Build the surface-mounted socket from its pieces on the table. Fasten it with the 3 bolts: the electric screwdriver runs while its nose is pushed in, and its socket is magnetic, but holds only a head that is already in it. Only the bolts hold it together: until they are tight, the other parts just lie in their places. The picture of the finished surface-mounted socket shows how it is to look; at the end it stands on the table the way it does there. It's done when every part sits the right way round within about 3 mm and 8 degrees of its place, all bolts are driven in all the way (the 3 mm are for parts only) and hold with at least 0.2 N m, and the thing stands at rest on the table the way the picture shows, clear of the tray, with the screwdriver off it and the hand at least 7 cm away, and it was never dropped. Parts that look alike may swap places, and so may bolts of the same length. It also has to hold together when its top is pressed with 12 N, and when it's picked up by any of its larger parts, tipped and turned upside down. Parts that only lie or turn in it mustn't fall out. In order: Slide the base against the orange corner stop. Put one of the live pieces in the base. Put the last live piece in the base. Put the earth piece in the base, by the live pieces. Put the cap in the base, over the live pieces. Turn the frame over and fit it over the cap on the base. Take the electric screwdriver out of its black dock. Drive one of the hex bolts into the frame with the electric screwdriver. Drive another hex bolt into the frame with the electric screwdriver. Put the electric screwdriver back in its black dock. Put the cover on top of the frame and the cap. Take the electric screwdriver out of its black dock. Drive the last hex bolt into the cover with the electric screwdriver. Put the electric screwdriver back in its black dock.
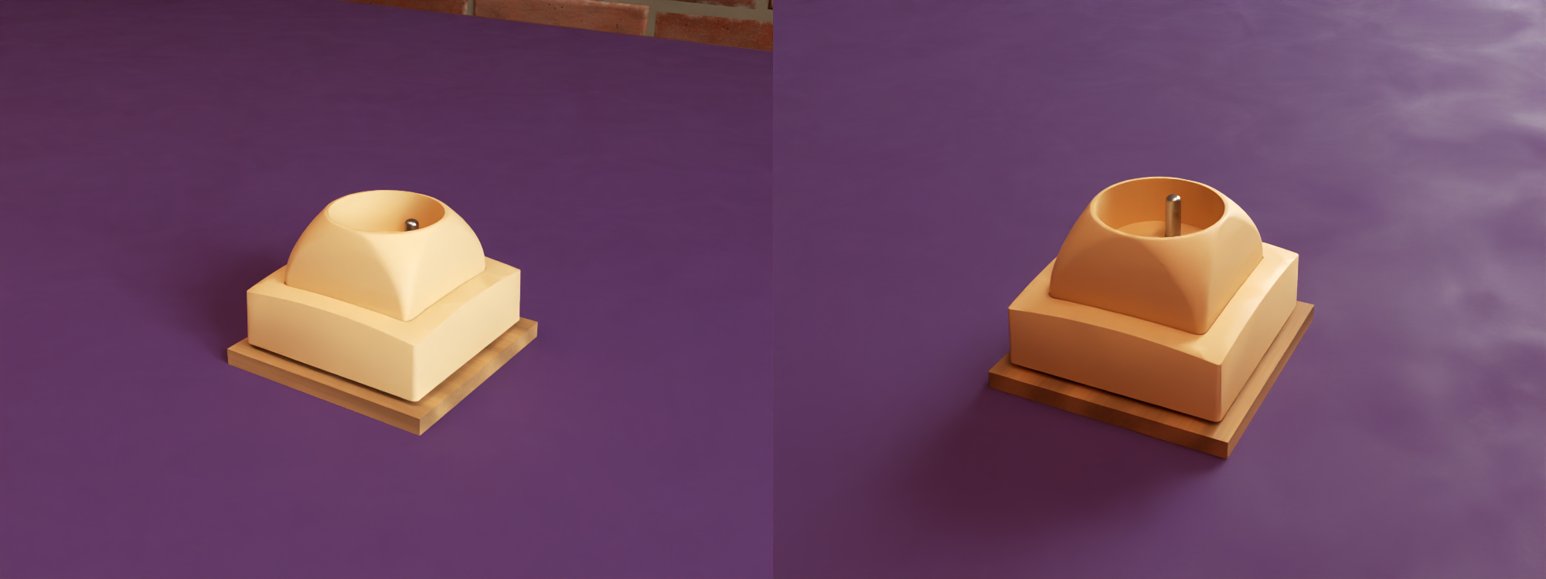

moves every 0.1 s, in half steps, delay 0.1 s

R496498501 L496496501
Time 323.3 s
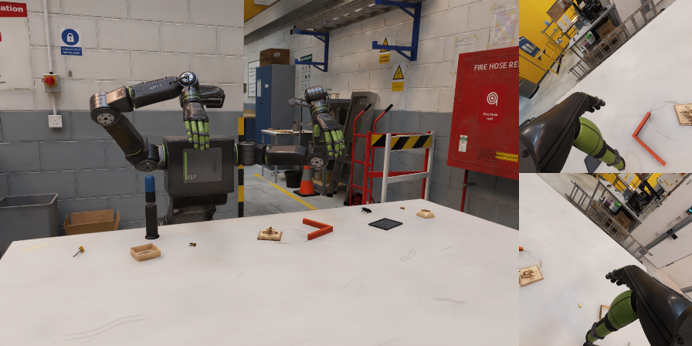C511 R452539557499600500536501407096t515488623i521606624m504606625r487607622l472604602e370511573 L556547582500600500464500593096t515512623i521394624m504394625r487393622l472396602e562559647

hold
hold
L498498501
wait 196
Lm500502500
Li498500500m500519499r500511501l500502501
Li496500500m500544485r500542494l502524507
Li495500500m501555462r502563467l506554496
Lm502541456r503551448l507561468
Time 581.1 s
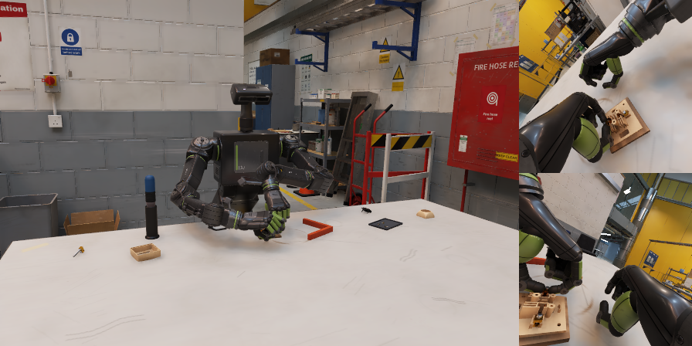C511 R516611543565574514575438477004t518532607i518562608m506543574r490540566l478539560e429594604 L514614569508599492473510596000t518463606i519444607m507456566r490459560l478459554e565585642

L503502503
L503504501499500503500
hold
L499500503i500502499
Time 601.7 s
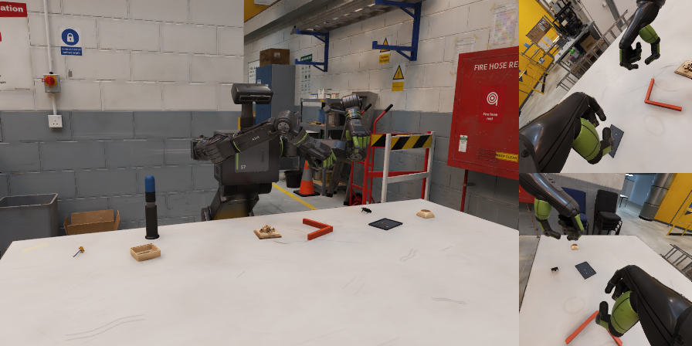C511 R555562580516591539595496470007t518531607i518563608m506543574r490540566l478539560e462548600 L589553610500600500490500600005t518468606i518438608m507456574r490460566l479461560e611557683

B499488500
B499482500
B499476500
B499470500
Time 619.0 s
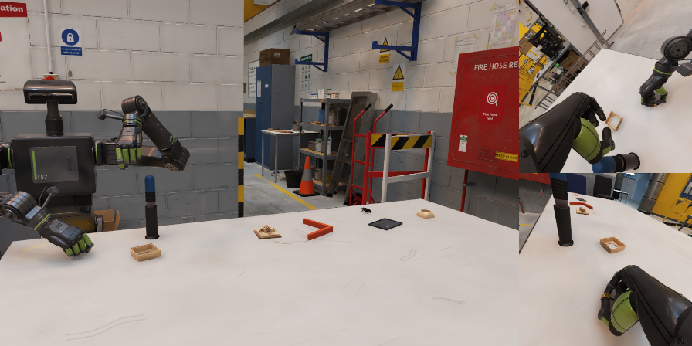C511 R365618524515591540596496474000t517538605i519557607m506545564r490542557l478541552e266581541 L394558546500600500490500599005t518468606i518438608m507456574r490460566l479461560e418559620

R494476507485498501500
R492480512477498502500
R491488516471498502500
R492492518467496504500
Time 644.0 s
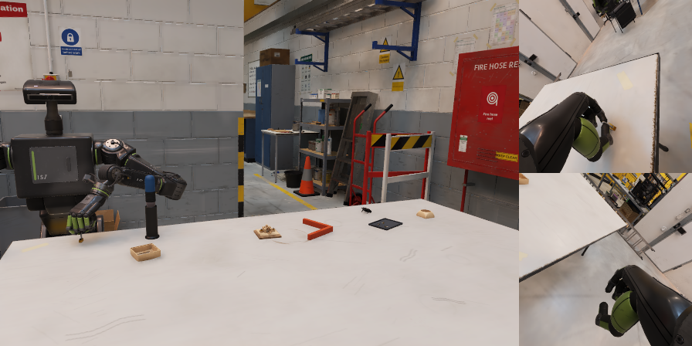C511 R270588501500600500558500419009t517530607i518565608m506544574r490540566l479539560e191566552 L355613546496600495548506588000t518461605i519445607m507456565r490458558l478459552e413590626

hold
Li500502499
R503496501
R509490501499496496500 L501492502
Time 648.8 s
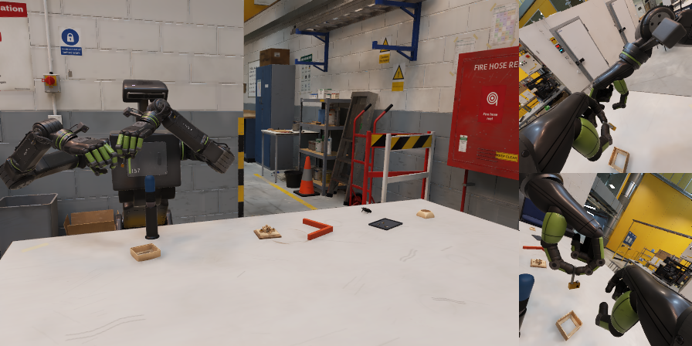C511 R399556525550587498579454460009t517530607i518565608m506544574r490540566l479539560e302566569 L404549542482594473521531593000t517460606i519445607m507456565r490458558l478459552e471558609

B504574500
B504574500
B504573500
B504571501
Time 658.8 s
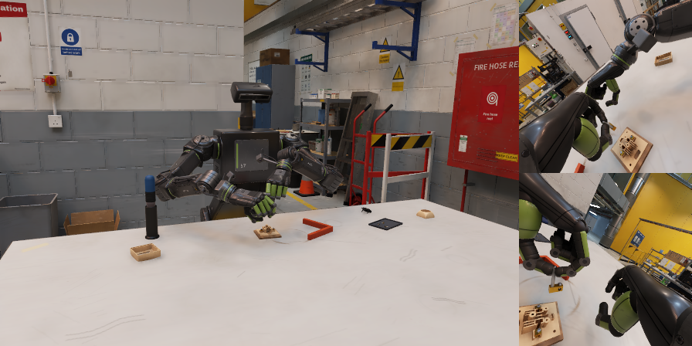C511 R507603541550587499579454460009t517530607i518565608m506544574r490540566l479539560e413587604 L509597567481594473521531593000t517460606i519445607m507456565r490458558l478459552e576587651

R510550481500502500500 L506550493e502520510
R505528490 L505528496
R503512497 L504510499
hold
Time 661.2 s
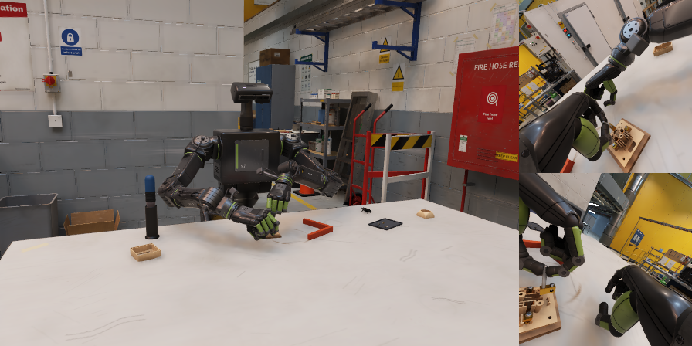C511 R509611538550586498579454459009t517530607i518565608m506544574r490540566l479539560e417590604 L510604565482595473521531593000t517460606i519445607m507456565r490458558l478459552e576590652

hold
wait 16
Lt501497498
hold
hold
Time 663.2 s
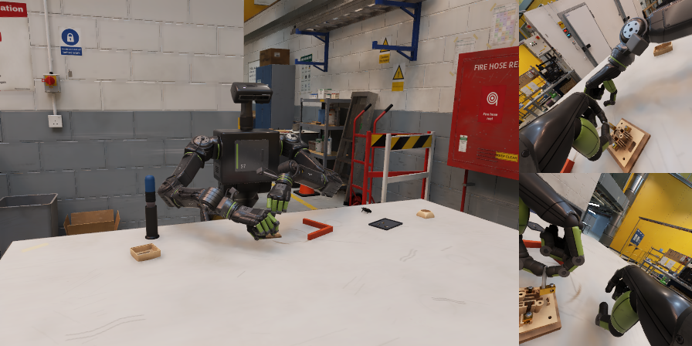C511 R509611538550586498579454459009t517530607i518565608m506544574r490540566l479539560e417590604 L510604565482595473521531593000t518460606i519445607m507456565r490458558l478459552e576590652

hold
hold
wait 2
L501498504
L501502504497502503500
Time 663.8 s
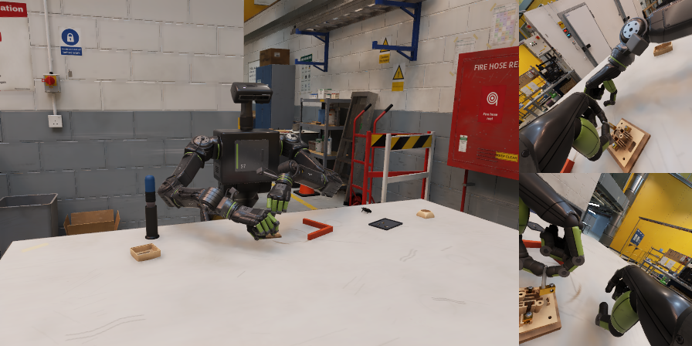C511 R509611538550586498579454459009t517530607i518565608m506544574r490540566l479539560e417590604 L510604565482595473521531593000t518460606i519445607m507456565r490458558l478459552e576590652

L504506505496504506500t500497499
L506508504496502506500
L504508505498502505500
L501510504
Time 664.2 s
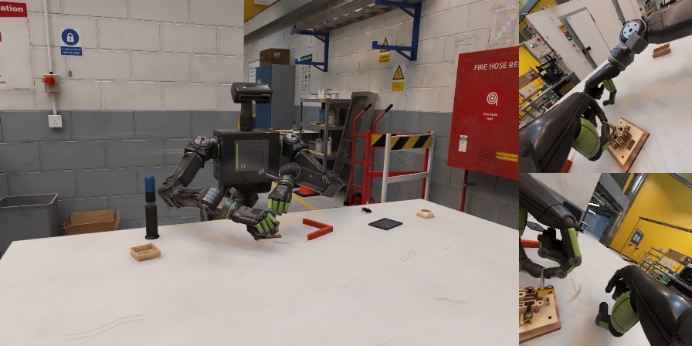C511 R509611538550586498579454459009t517530607i518565608m506544574r490540566l479539560e417590604 L510606566479593471522534592000t518460606i519445607m507456565r490458558l478459552e578593655

L501510502
L500510500
L500506500
L501502502
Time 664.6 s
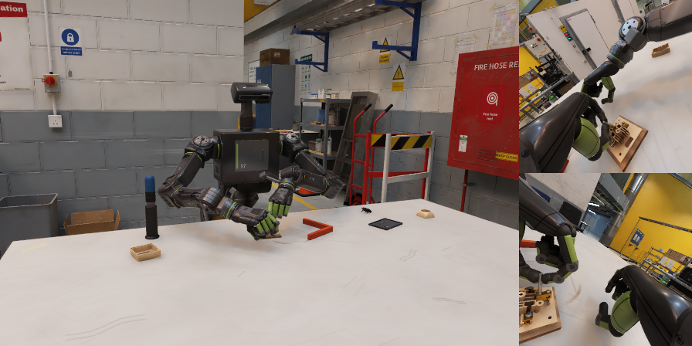C511 R509611538550586498579454459009t517530607i518565608m506544574r490540566l479539560e417590604 L510609566478593471522534591000t518460606i519445607m507456565r490458558l478459552e577594655

L501502502
L501502502
L503500503
L503498503499500498500
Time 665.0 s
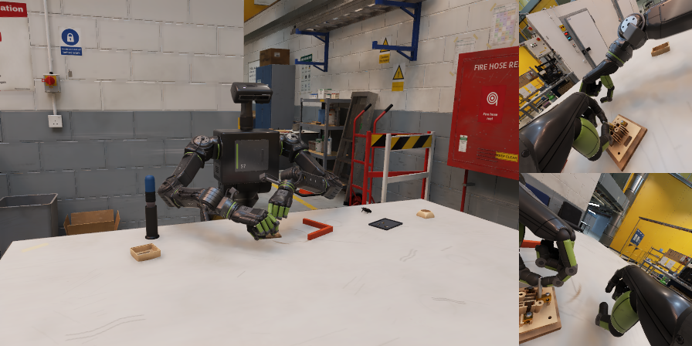C511 R509611538550586498579454459009t517530607i518565608m506544574r490540566l479539560e417590604 L510609565478593471522534591000t518460606i519445607m507456565r490458558l478459552e577595655

L501498502503498486500
L494496500507498474500
L491496499509498471500
L492498501507498474500
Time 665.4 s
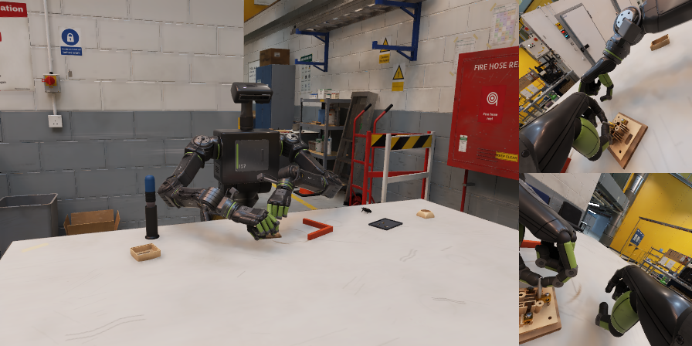C511 R509611538550587498579454459009t517530607i518565608m506544574r490540566l479539560e417590604 L510609565490596474525528593000t518460606i519445607m507456565r490458558l478459552e574590651

L495498504505498485500
L496496508505500496500t500498499i500502499
L500498504512500504500
L502498499498500501500
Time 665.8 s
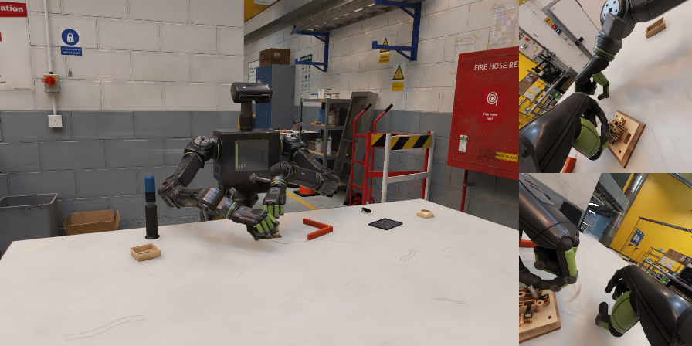C511 R509611538550586498579454459009t517530607i518565608m506544574r490540566l479539560e417590604 L509610566499598479527521594000t518458605i519447607m507456565r490458558l478459552e572588648

hold
hold
hold
hold
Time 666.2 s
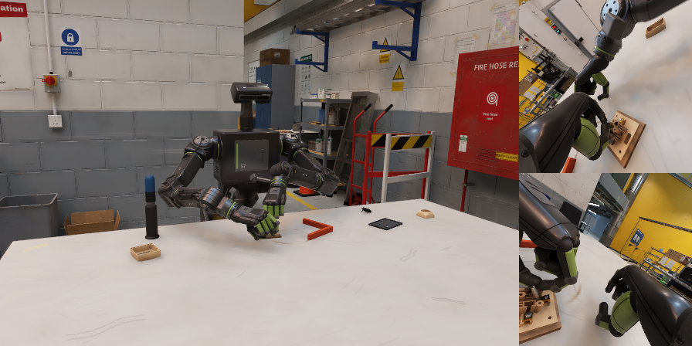C511 R509611538550586498579454459009t517530607i518565608m506544574r490540566l479539560e417590604 L510610566499597477527522594000t518458605i519447607m507456565r490458558l478459552e572588649

hold
hold
hold
hold
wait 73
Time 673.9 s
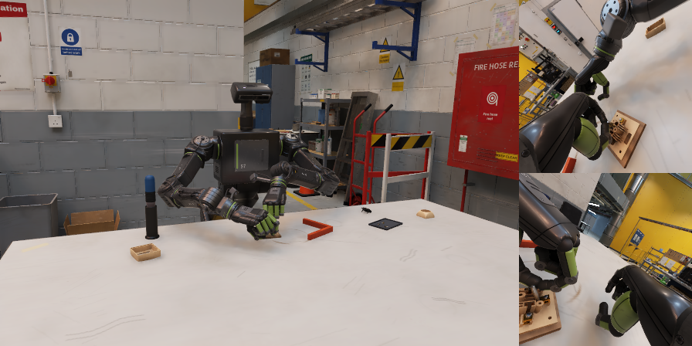C511 R509611538550586498579454459009t517530607i518565608m506544574r490540566l479539560e417590604 L510610566499597477527522594000t518458605i519447607m507456565r490458558l478459552e572588649

hold
hold
hold
hold
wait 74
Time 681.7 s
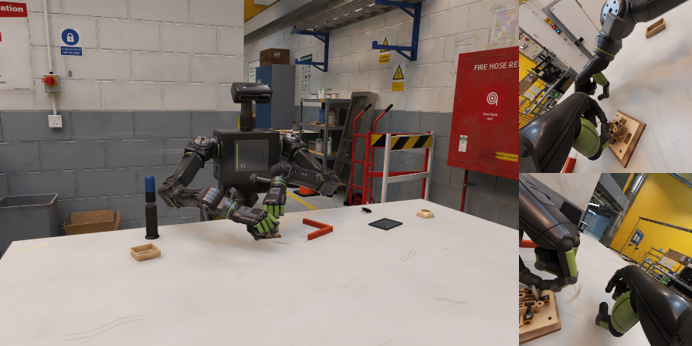C511 R509611538550586498579454459009t517530607i518565608m506544574r490540566l479539560e417590604 L510610566499597477527522594000t518458605i519447607m507456565r490458558l478459552e572588649

Lt501496498i501504498
L503494503t502489493i502510494m500500501r500500501l500500501
L503490503t502485490i503514491r499500500l501500500
L505482502t503481486i504517488m500500499r500499499l500500499
L503478503499502498500t504480485i504518487
L501476502499506496500t503484489i503514490m500500501r500500501l500500501
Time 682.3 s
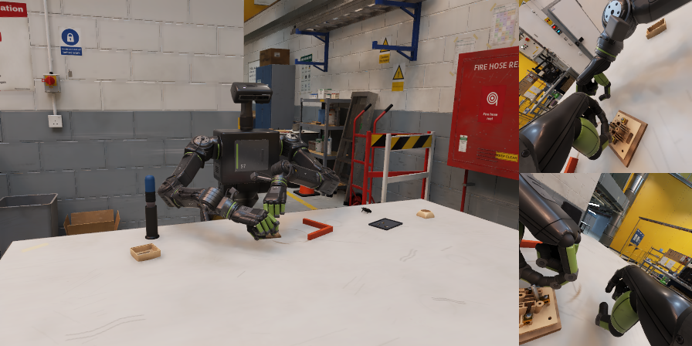C511 R509611538550586498579454459009t517530607i518565608m506544574r490540566l479539560e417590604 L510607566499597477527522594000t518458605i519448606m507456565r490458557l478459552e573587648

L497478503497512493500t501495496i501504497m500501505r500502504l501502503
L495486504497520486500t500505500i499496501m500502507r500504505l500501505
L494496507497528482500t500506501i499494501m499500507r500501506l500501503
L492500507497530482500t500507501i499494501r500500504
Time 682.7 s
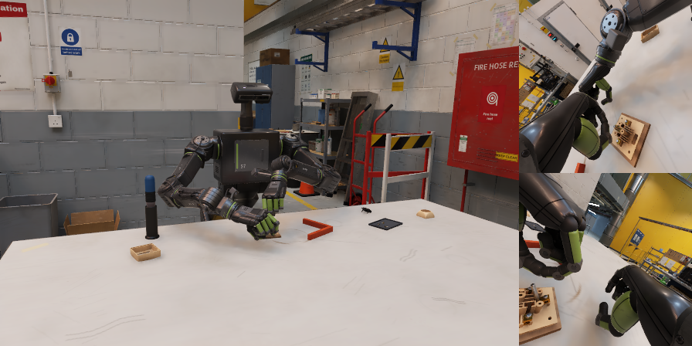C511 R509611538550586498579454459009t517530607i518565608m506544574r490540566l479539560e417590604 L510604566504597475539521590000t518460605i519446607m507457570r490460562l478460556e574583647

L492500507495530481500t500506501i499495501m500500502r500499503l500500502
L494500507495532481500m500500502r500500502
L496500508497532480500i500497500
L496502508497530480500l500500501
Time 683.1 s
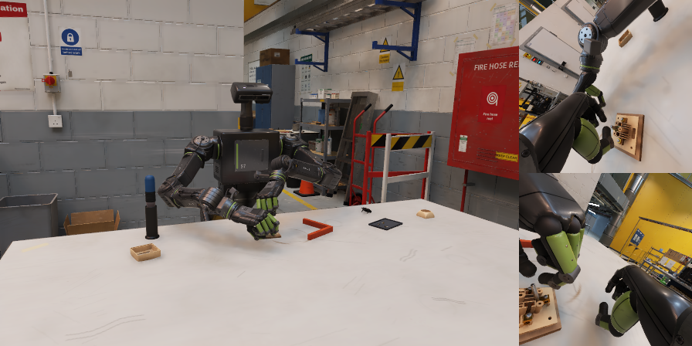C511 R509611538550586498579454459009t517530607i518565608m506544574r490540566l479539560e417590604 L508604567512595471562516577003t518466606i518440608m506457574r490460566l478460558e575580646

L495500508496528482500i500499500
L496498506497522486500l501501502
L498500505499514492500l501501501
L498500505499508496500
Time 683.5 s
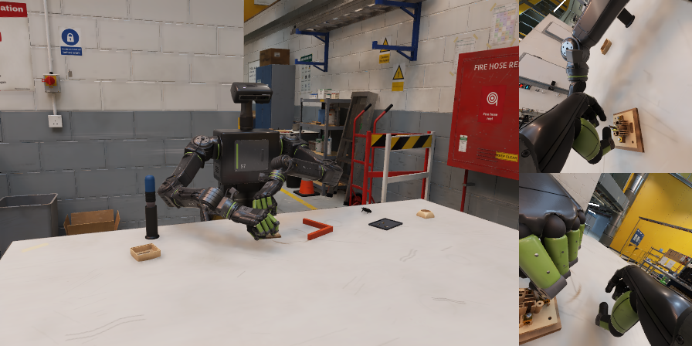C511 R509611538550586498579454459009t517530607i518565608m506544574r490540566l479539560e417590604 L507605568518592466576509564004t518467606i518439608m506456574r490460566l479461559e575578646

hold
hold
hold
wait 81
L503498501501500502500
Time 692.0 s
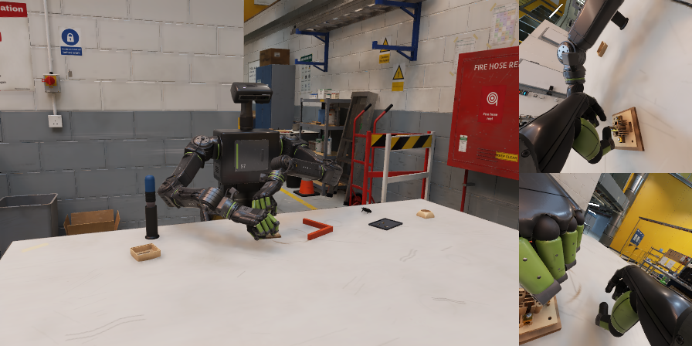C511 R509611538550586498579454459009t517530607i518565608m506544574r490540566l479539560e417590604 L507605568518592465578508562004t518467606i518439608m506456574r490460566l479461559e575578646

L504500499500500506500
L506506498499498509500
L506512498500498511500
L505514496500500513500
